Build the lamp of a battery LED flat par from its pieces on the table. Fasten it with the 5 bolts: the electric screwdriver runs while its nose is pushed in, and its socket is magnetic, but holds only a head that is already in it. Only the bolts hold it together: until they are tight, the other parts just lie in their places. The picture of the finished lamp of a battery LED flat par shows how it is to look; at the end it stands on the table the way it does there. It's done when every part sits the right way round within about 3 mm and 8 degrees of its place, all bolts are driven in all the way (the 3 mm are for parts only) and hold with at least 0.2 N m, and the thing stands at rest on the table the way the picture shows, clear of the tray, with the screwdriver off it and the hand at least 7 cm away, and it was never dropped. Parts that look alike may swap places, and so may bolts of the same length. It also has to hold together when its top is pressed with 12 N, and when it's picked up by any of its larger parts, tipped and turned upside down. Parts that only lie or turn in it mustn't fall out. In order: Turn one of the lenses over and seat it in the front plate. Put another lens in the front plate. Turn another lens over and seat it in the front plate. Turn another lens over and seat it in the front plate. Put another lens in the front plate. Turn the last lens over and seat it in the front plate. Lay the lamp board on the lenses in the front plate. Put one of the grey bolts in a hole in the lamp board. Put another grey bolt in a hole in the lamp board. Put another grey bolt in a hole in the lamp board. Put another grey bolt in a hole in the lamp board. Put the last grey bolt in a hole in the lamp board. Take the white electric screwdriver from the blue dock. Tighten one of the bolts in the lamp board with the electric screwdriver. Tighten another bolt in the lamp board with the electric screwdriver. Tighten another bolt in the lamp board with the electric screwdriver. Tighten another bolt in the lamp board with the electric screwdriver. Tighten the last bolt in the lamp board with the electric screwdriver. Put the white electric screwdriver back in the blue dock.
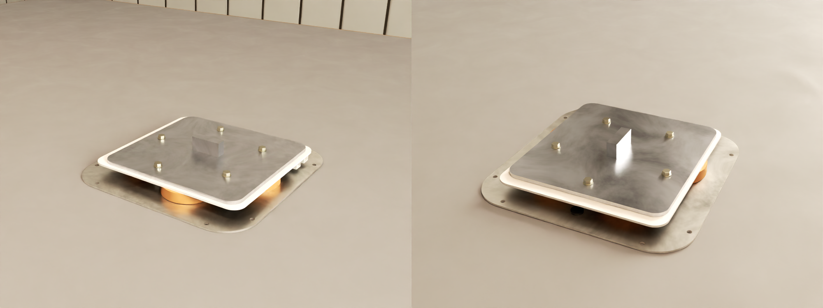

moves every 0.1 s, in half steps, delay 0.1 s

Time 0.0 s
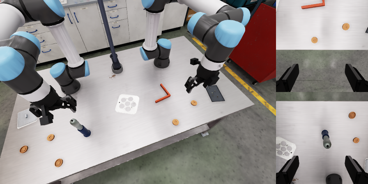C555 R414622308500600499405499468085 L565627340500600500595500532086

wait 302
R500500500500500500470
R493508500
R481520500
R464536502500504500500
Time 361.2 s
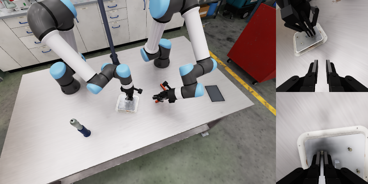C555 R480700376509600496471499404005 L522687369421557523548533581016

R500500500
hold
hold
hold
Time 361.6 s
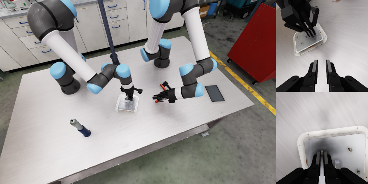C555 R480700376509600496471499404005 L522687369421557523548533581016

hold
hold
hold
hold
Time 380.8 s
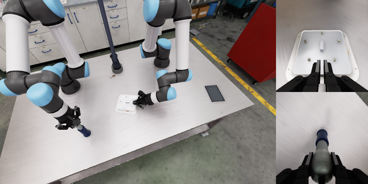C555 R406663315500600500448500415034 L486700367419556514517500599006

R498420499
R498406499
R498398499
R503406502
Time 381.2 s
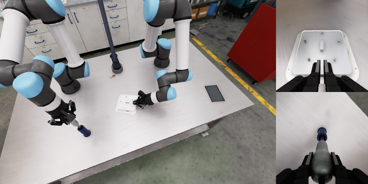C555 R406647315501600499448500415034 L486700367419556514517500599006

R511418509
R525446524
R538476542
R551502559
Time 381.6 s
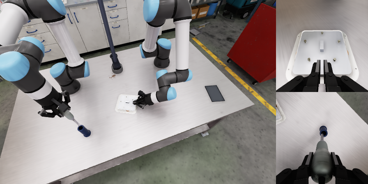C555 R408630318501600500448500415034 L486700367419556514517500599006

R561518570
R565526574498500499500
R566530575
R566528575
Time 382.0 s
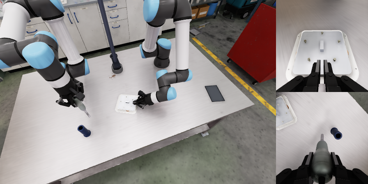C555 R421633332500600499448499415034 L486700367419556514517500599006

R565528574
R563528573
R565530574499500497500
R565530574
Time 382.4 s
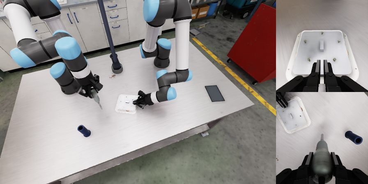C555 R435640349500600499448499415034 L486700367419556514517500599006

R565528574
R563526569
R560528567
R548534552
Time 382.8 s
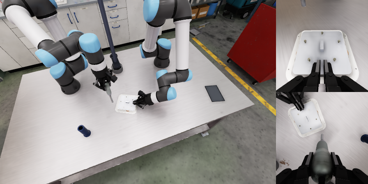C555 R449646365501600498448498415034 L486700367419556514517500599006

R533540534
R517538518
R507532504
R501518498
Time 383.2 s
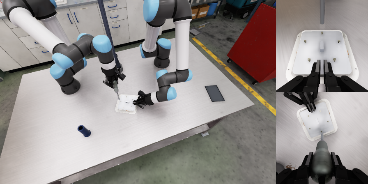C555 R457655374501600498448499415034 L486700367419556514517501599006

hold
hold
hold
hold
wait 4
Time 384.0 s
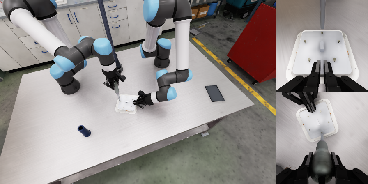C555 R457657373502600498448499415034 L486700367419556514517501599006

hold
hold
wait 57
R503500499
R508502498
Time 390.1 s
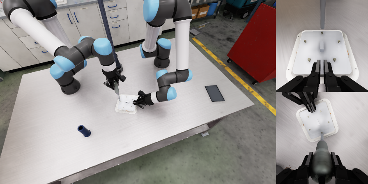C555 R457657373502600498448499415034 L486700367419556514517501599006

R512504496
R509506496
R503506499
R500506500
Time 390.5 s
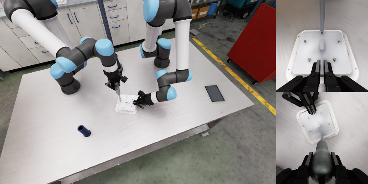C555 R459658373501600498448499415034 L486700367419557514517501599006

R500504500
R500504500
R500502500
hold
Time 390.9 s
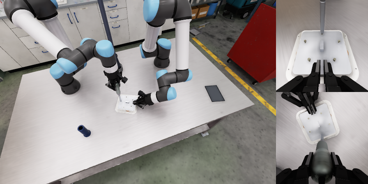C555 R459660373502600498448499415034 L486700367419556514517501599006

hold
hold
hold
hold
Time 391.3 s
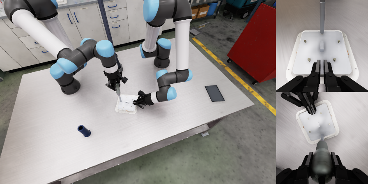C555 R459660373502600498448499415034 L486700367419556514517501599006

hold
R500502500
R500506500
R500508500
R500510500
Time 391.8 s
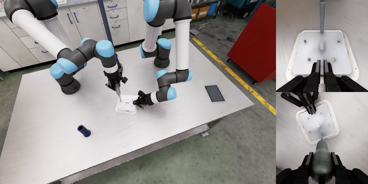C555 R459660373502600498448499415034 L486700367419556514517501599006

hold
R500508500
R500508500
R500510500
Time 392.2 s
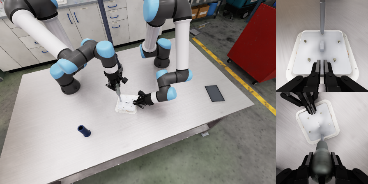C555 R459660373501600498448499415034 L486700367419557514517501599006

hold
R500508500
R500510500
hold
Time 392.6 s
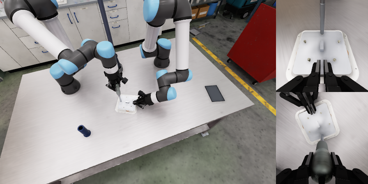C555 R459661373501600498448499415034 L486700367419557514517501599006

R500510500
hold
R500510500
hold
